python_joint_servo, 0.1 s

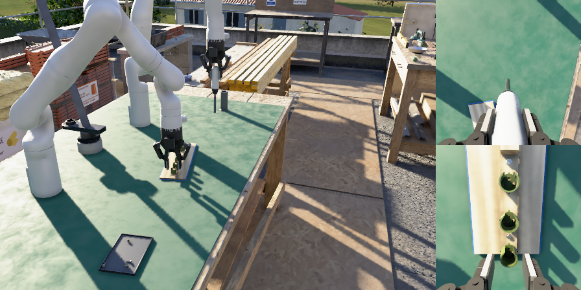R joints 3 44 -42 107 41 45 36, 432 -111 63, 0 0 -100, 97 24 0, 33. L joints 26 13 29 97 -6 72 -91, 449 311 291, 0 0 -100, 100 9 0, 32. Camera 958 -1223 702, -28 86 -42, 95 31 1
right.servo_j([0.051, 0.772, -0.736, 1.870, 0.720, 0.786, 0.632])
right.gripper.move(0.033)
left.servo_j([0.448, 0.222, 0.499, 1.685, -0.107, 1.259, -1.590])
left.gripper.move(0.032)

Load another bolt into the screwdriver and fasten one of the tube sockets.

right.servo_j([0.005, 0.730, -0.779, 1.868, 0.695, 0.836, 0.706])
right.gripper.move(0.030)
left.servo_j([0.448, 0.221, 0.499, 1.683, -0.106, 1.262, -1.591])
left.gripper.move(0.000)
